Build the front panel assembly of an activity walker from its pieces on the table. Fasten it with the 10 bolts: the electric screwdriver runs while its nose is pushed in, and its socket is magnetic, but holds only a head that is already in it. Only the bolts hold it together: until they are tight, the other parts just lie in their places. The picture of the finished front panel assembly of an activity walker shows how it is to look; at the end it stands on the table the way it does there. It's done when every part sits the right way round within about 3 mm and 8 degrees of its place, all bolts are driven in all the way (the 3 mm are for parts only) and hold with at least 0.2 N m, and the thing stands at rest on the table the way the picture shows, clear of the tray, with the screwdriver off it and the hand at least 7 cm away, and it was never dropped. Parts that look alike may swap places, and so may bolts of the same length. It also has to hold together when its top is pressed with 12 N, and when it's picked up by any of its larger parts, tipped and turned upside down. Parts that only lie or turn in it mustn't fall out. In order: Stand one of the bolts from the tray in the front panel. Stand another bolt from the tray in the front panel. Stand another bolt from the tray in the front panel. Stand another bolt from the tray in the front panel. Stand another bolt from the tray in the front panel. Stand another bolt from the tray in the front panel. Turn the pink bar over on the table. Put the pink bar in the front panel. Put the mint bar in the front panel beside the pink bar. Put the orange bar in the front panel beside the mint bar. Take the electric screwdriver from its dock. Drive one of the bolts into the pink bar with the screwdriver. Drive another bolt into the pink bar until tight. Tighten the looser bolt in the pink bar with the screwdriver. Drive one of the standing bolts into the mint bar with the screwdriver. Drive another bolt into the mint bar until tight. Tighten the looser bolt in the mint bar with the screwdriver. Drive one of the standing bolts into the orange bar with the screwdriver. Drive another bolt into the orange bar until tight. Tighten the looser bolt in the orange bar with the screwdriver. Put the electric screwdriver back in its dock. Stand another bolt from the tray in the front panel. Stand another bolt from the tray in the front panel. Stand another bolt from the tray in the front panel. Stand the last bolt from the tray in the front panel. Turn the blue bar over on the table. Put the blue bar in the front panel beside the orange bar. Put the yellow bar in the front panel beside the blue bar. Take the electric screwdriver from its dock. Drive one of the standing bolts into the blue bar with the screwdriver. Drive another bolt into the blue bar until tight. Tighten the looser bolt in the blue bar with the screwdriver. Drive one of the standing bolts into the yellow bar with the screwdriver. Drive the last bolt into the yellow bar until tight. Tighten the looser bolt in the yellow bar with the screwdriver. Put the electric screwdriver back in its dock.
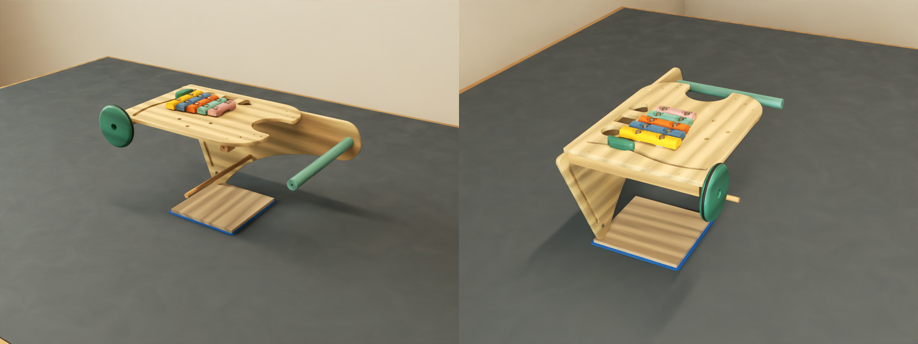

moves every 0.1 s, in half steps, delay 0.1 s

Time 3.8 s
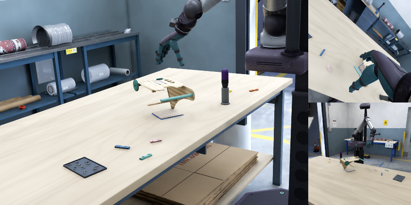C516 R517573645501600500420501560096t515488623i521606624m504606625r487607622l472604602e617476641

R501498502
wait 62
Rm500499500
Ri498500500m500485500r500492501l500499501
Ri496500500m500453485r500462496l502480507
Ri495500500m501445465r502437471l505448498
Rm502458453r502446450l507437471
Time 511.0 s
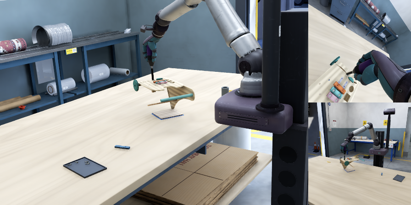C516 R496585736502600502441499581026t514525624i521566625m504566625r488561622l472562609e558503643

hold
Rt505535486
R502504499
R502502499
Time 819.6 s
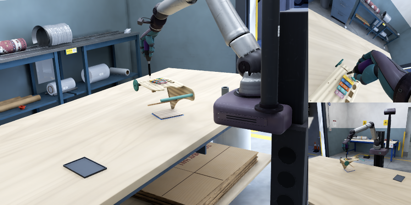C516 R494577729500600499443501582026t515526624i521566626m504566626r487559622l472561609e558500636

R525496479
R516496487
R508496494
hold
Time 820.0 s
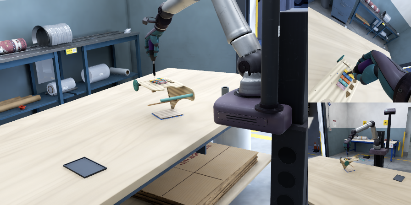C516 R499577725500600499443501582026t515526624i521566626m504566626r487559622l472561609e562496633

hold
hold
hold
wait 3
Rt504535486i498477491
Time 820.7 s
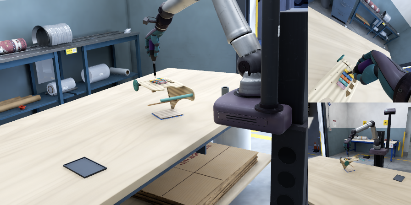C516 R500577725500600498443501582026t515526624i521566626m504566626r487559622l472561609e562496633

hold
hold
Ri501477492
hold
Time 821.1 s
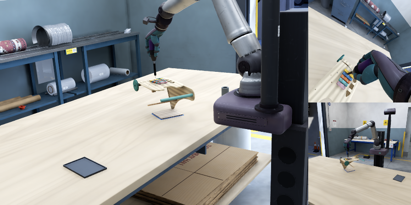C516 R500577725500600498443501582026t516525624i519567626m504566625r487559622l472561609e562496633

R503504498
R503512498
R502516496i498477491m501488495
R502512496
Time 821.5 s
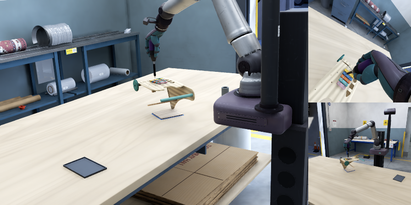C516 R500578725500600499443501582026t516525624i522566626m504566626r487559622l472561609e562496633

R503508498
R502504499t502535486
hold
R500498500
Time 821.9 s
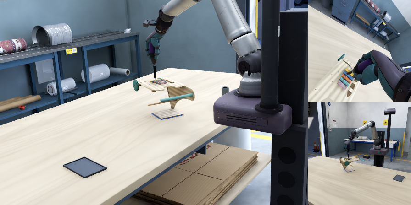C516 R500580725500600498443501582026t516525624i521566626m505566626r487559622l472561609e562497633

R502498499
R502498496t503535486
R503498498
R504498499
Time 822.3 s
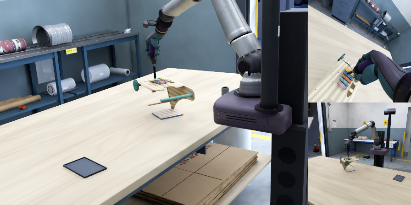C516 R500580725500600498443502582026t516525624i521566626m505566626r487559622l472561609e562497634

hold
R501498502
R500498500
R499498498
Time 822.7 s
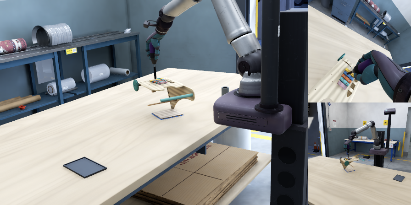C516 R500581725500600498443501582026t516525624i521566626m505566626r487559622l472561609e562497634

R502498496
R504498495
R506496498
hold
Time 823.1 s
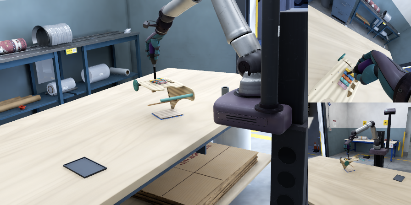C516 R500581724500600498443501582026t516525624i521566626m505566626r487559622l472561609e562497633

R503498501
R500498500
hold
hold
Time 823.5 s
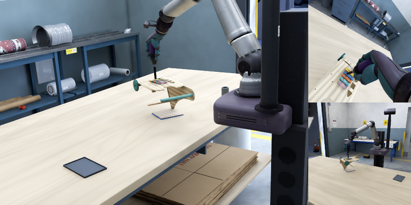C516 R500581725500600498443501582026t516525624i521566626m505566626r487559622l472561609e562497634

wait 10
R502498499
R501500497
R501502497
R501502497
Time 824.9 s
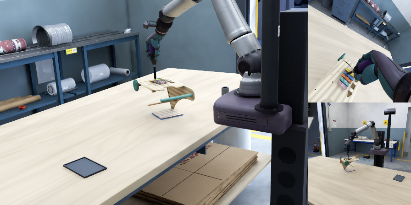C516 R500581725500600498443501582026t516525624i521566626m505566626r487559622l472561609e562497634

R502502499
R500500500
hold
R501498497
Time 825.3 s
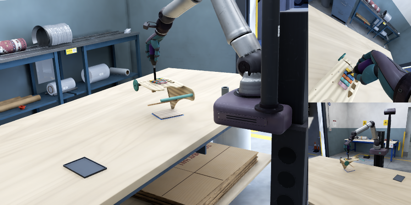C516 R500582725500600498443502582026t516525624i521566626m505566626r487559622l472561609e561497634

R503498498
hold
R504498499
R503498501
R500498500
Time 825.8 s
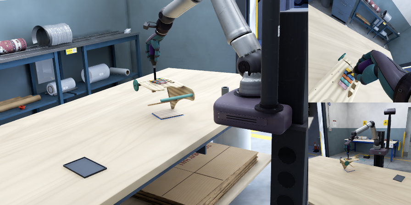C516 R500582725500600499443501582026t516525624i521566626m505566626r487559622l472561609e561497634

hold
R499500498
hold
R502500499
hold
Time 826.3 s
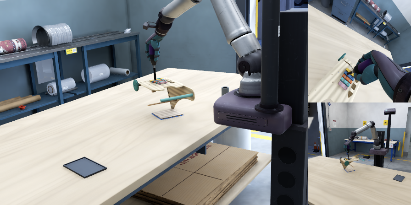C516 R500582725501600498443502582026t516525624i521566626m505566626r487559622l472561609e561497634

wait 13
R503502498
hold
R503504498
R503506498
R502508499
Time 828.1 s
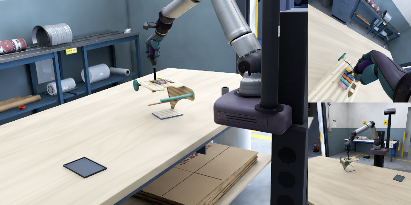C516 R500582724500600499443501582026t516525624i521566626m505566626r487559622l472561609e561497634

hold
R503508501
Ri499478492
hold
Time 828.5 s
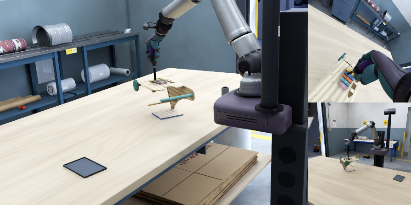C516 R500583725500600499443501582026t516525624i521566626m505566625r487559622l472561609e561497634

hold
R503506498
hold
R503506498
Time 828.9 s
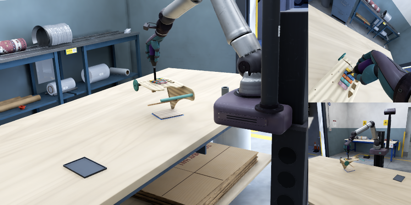C516 R500583725500600499443501582026t516525624i522566626m505566625r487559622l472561609e561497634

Ri498477492
hold
R503506498
hold
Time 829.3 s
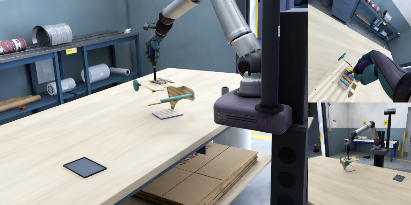C516 R500583725500600499443501582026t516525624i521566626m505566625r487559622l472561609e561497634

hold
R503506498
hold
hold
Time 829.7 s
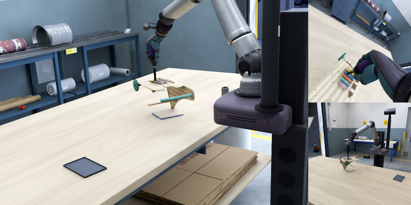C516 R500583725500600499443501582026t516525624i521566626m505566625r487559622l472561609e561497634

R503506498
hold
hold
hold
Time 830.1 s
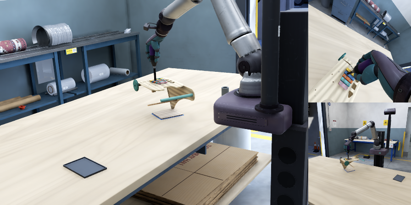C516 R500583724500600499443501582026t516525624i521566626m505566625r487559622l472561609e561497634

hold
hold
hold
hold
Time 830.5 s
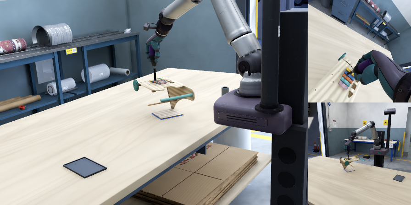C516 R500583724500600499443501582026t516525624i521566626m505566625r487559622l472561609e561497634

hold
hold
hold
hold
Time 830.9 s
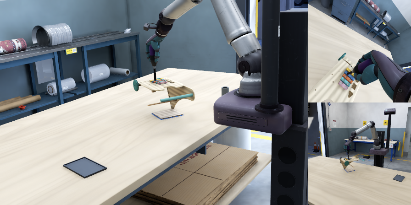C516 R500583724500600499443501582026t516525624i521566626m505566625r487559622l472561609e561497634

hold
hold
hold
hold
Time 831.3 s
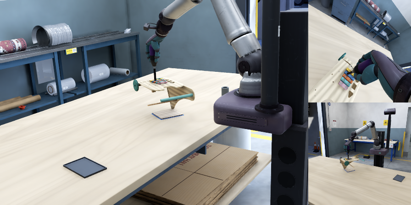C516 R500583724500600499443501582026t516525624i521566626m505566625r487559622l472561609e561497634

hold
R503502498
R503498498t502535486
R504494499
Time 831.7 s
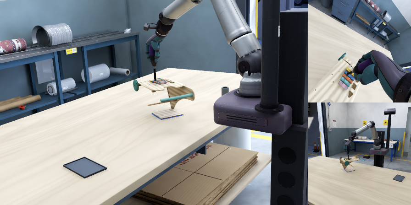C516 R500583724500600499443501582026t516525624i521566626m505566625r487559622l472561609e561497634

R504494499
R504492499498496501500t503535486
R503492498498490501500
R503490498500486500500
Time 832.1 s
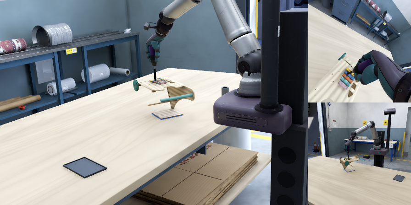C516 R500583724500600498442502581026t515526624i521566626m505566626r487559622l472561609e562497634

R502490499500486500500
R502490499500496500500
R502494499500514500500
R501498497500520500500
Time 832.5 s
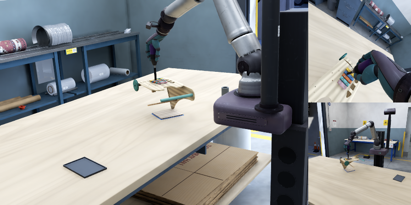C516 R500582725500600498437501578026t515525624i521566626m505566626r487559622l472561609e564497636

R499498498500512500500
R502496499500502500500
R503496501
hold
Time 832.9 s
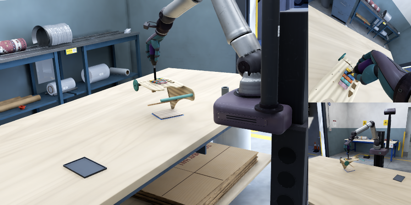C516 R500582724500600498443502582026t515525624i521566626m505566626r487559622l472561609e562497634

hold
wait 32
Rt504535486
hold
R498488504
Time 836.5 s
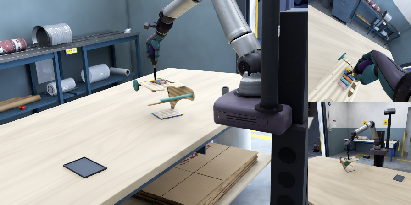C516 R500582724500600498442502582026t515525624i521566626m505566626r487559622l472561609e562497634

R493476512
R483474525t503535486
R476482540501500502500
R473494546502500503500
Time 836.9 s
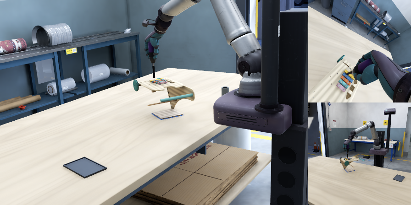C516 R497579728500600498442501582026t516525624i521566626m505566626r487559622l472561609e560499637

R475500543
R481498529
R489496517
R496496508
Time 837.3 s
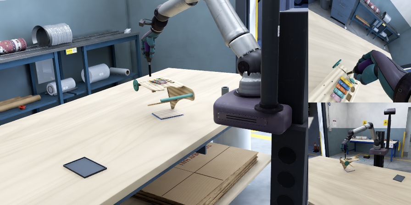C516 R494580734499600499442501582026t516525624i521566626m505566626r487559622l472561609e558502641

hold
hold
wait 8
Ri499477491m500488495
hold
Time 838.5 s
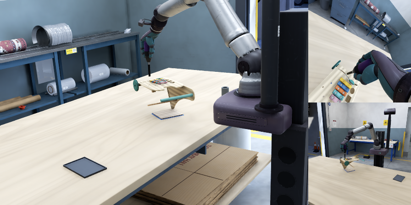C516 R493580735499600499442500582026t515525624i521566626m505566626r487559622l472561609e557503642

hold
hold
R502498496
R501502494
R503506493
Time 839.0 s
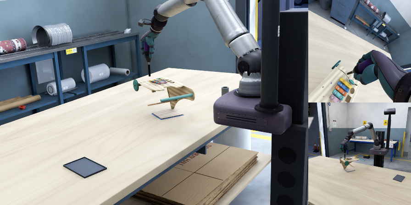C516 R493580735499600499442500582026t515525624i521566626m504566625r487559622l472561609e557503642

R501510494
R502510496
R502512499
R502512499
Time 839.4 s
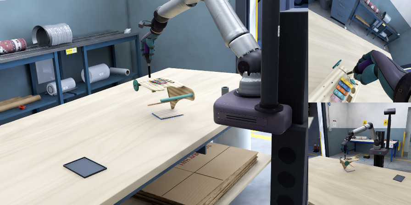C516 R493582734499600499442500582026t515525624i521566626m504566625r487559622l472561609e557503642

R502512499
R501510497
R502510499
R502510499
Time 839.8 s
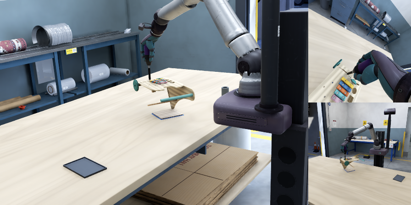C516 R493584734499600499442500582026t515525624i521566626m504566625r487559622l472561609e557504642

R503508501
R503510498
R502512499t502535486
R502514499
